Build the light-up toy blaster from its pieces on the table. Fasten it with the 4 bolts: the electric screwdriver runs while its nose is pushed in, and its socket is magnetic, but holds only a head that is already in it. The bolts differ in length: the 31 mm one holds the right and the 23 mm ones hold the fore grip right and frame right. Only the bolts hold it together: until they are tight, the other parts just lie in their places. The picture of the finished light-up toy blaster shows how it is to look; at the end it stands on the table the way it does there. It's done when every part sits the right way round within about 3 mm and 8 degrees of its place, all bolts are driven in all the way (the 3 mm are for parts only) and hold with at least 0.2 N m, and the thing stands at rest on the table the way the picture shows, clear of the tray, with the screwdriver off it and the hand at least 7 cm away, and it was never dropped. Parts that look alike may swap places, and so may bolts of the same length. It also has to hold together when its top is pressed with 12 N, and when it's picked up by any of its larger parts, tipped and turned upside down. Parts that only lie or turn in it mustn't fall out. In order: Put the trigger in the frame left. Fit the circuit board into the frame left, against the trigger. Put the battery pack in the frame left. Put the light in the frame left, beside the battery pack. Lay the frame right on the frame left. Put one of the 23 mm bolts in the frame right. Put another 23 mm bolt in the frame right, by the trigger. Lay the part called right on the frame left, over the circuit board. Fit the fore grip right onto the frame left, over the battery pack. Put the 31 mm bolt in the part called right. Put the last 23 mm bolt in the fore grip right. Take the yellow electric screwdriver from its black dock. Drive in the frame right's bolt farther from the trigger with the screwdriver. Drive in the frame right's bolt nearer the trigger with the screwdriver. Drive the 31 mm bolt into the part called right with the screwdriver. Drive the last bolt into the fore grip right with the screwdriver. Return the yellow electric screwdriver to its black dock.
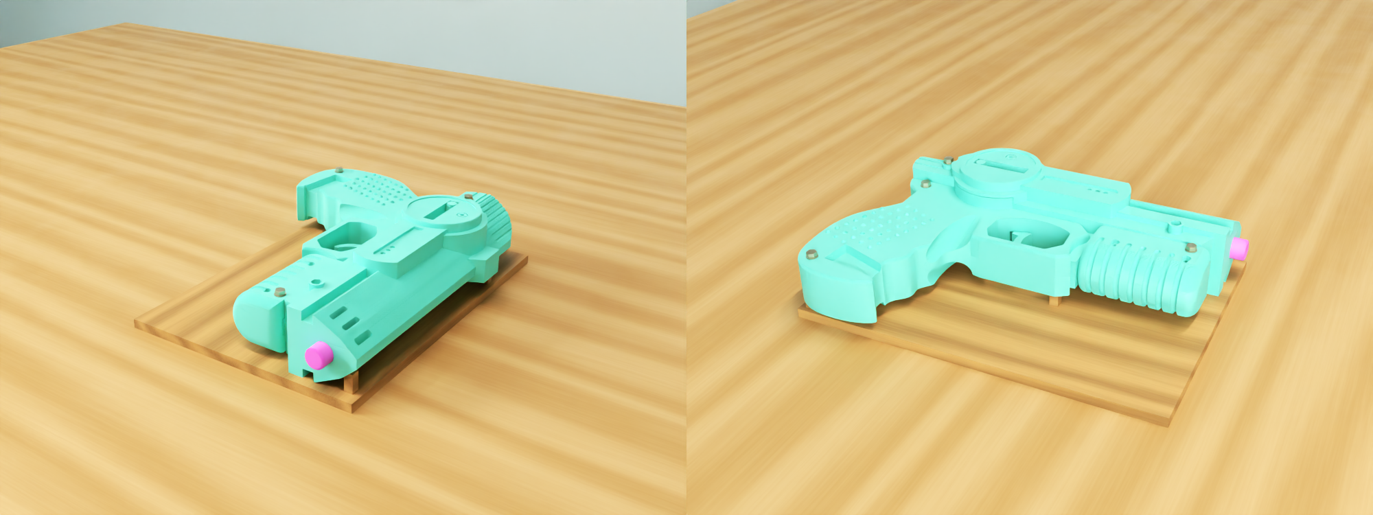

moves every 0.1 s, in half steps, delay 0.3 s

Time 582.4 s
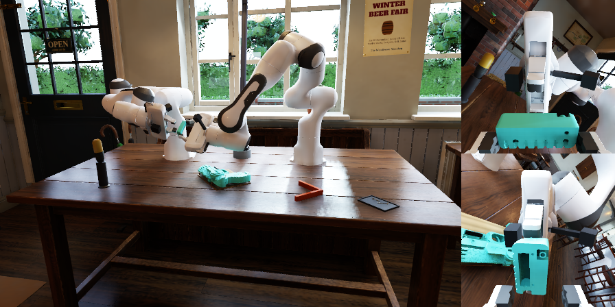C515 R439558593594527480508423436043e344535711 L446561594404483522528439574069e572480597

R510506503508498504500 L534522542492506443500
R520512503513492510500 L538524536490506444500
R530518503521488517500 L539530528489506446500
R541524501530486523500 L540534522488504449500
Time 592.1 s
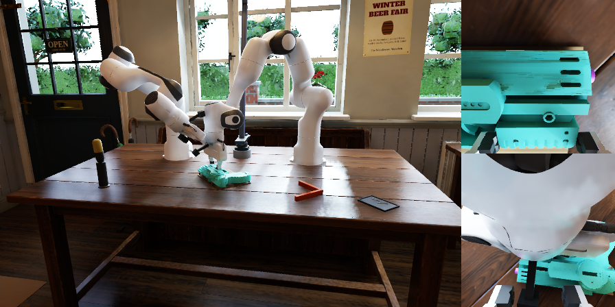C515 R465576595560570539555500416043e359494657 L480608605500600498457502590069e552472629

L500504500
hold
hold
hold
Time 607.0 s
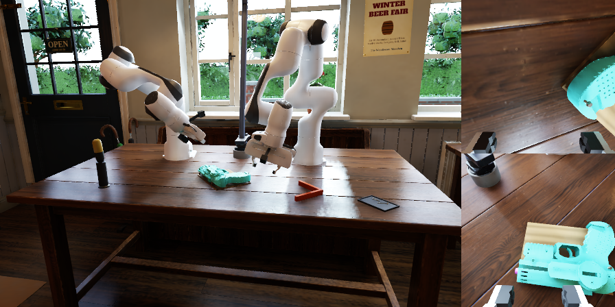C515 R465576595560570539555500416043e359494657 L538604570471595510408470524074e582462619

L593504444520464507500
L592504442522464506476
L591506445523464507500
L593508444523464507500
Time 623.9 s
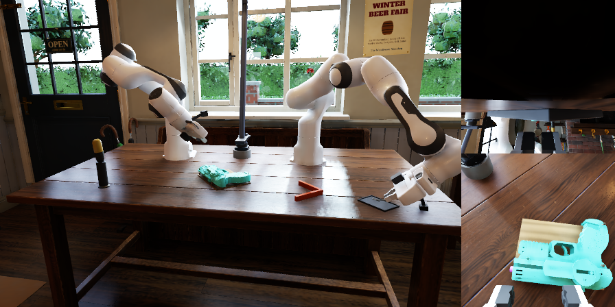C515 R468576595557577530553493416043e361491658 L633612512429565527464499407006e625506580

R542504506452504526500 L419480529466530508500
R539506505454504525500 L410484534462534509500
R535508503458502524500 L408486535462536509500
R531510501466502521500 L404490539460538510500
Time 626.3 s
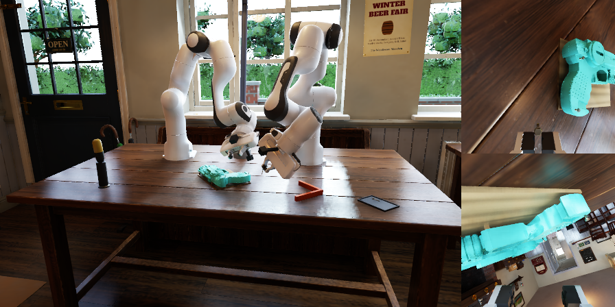C515 R502595598471551419578463449043e468469677 L526596552438576518465453581006e589466609

L404490536465542507500
L404492536465540507500
L416498532468536504500
L428504528472530503500
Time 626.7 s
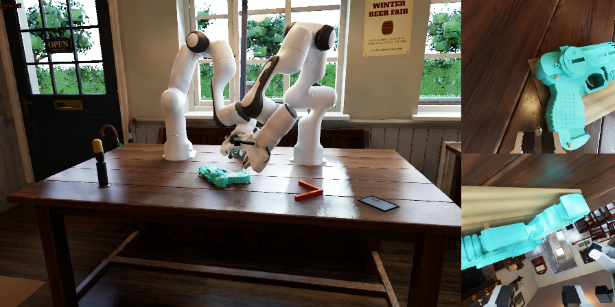C515 R502595598471551419578463449043e468469677 L506594560440578516495476597006e583467609

L448510517481522505500
L467516513490514503500
L485518507496506501500
L494514502497502500500
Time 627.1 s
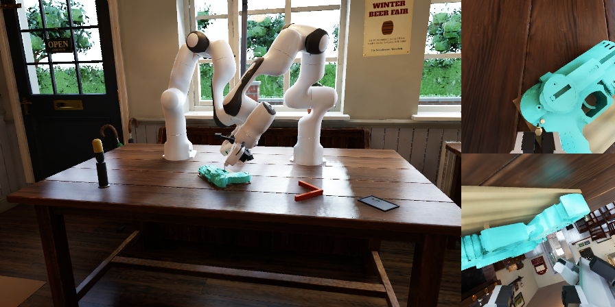C515 R502595598471551419578463449043e468469677 L490594566441580514518496598006e577471606

L500508500
hold
hold
hold
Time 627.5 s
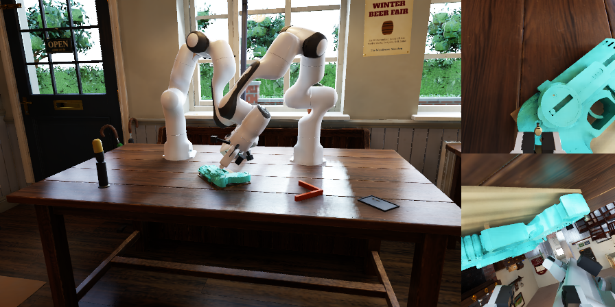C515 R502595598471551419578463449043e468469677 L488597566441580514521498598006e576473604

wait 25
L501502502
L501504502498500501500
L503506500
L503506500
L501508502498500501500
L498508501
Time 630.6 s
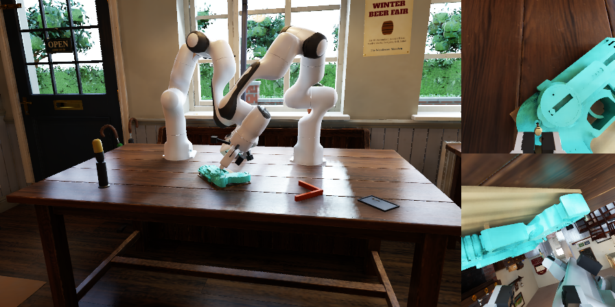C515 R502595598471551419578463449043e468469677 L488598567441580514521499598006e576473603

L498508501
L500506500
hold
L500504500
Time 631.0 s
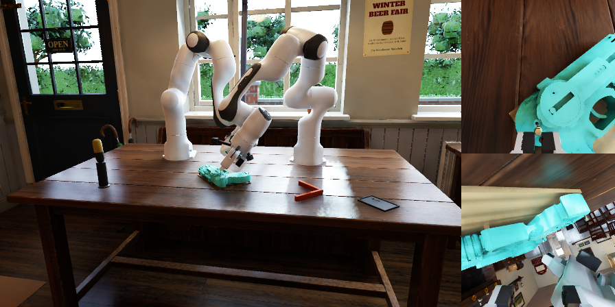C515 R502595598471551419578463449043e468469677 L489599567440579513521500598006e576474602

hold
hold
L500504500
hold
hold
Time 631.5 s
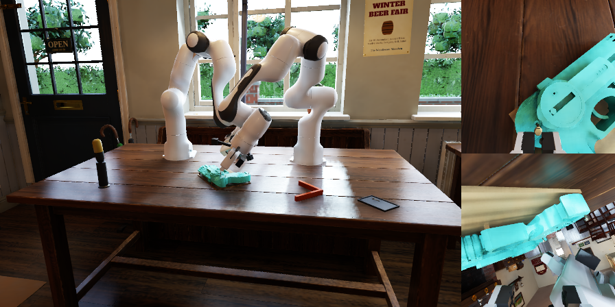C515 R502595598471551419578463449043e468469677 L489600567440579513521500598006e576475601

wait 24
L500506500
hold
L500508500
hold
hold
hold
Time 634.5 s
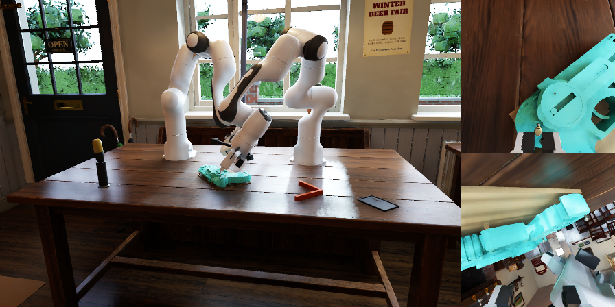C515 R502595598471551419578463449043e468469677 L489600567440579513521500598006e576475601

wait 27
L501506502
L501504502
L500502500
L500498500
hold
L499498498
L499500498
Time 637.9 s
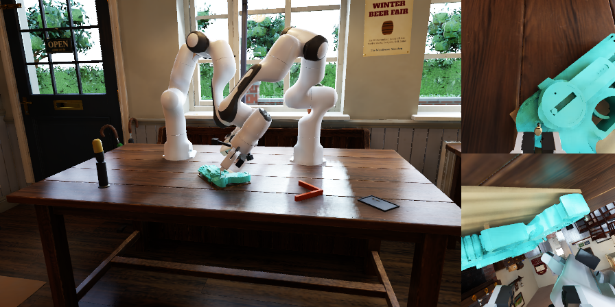C515 R502595598471551419578463449043e468469677 L489600566440579513521500598006e576475601

L499502498
L500504500
L500504500
hold
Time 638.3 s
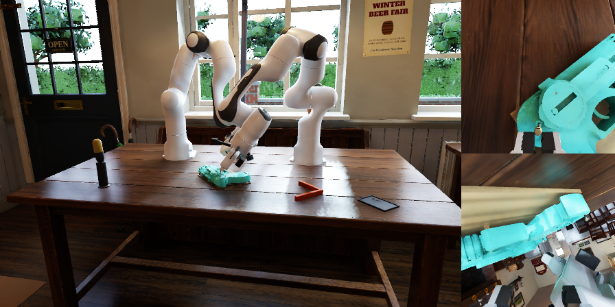C515 R502595598471551419578463449043e468469677 L489599566441579513521500598006e576475601

hold
hold
hold
hold
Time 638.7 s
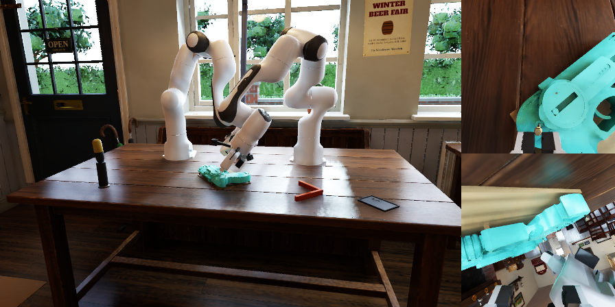C515 R502595598471551419578463449043e468469677 L488600566440579513521500598006e576475601

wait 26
L500502500
L500504500
L500506500
L500508500
L500510500
L500510500
L500510500
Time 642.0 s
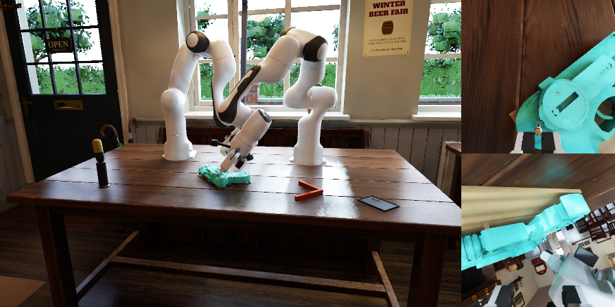C515 R502595598471551419578463449043e468469677 L488601566440579513521500598006e576476600

L500510500
L500508500
L500506500
L500506500
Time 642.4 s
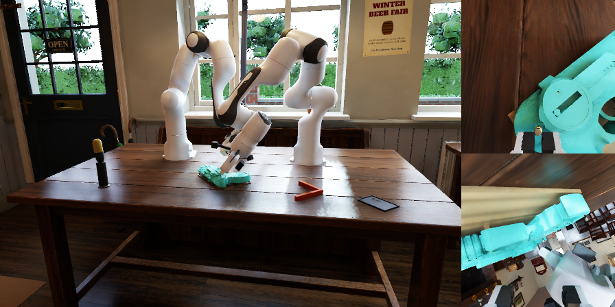C515 R502595598471551419578463449043e468469677 L488603566440579513521500598006e575477599

L500504500500500500514
L500502500500500500505
hold
hold
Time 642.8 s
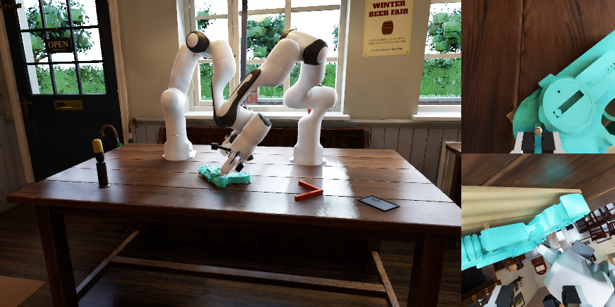C515 R502595598471551419578463449043e468469677 L488605566441579513521500598006e575478597

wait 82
L500496500
L502494499
L506486498
L510478497
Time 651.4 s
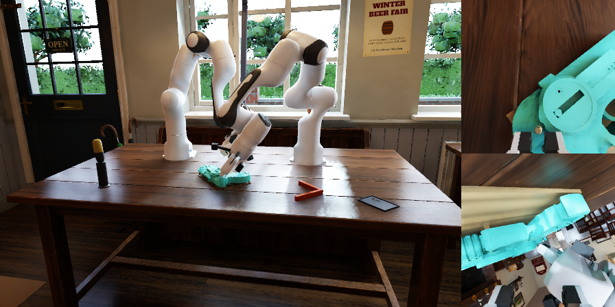C515 R502595598471551419578463449043e468469677 L488605566440579513521500598011e575479597

L515466496499500498500
L521458494498502497500
L536454488492502493500
L554456481487504490500
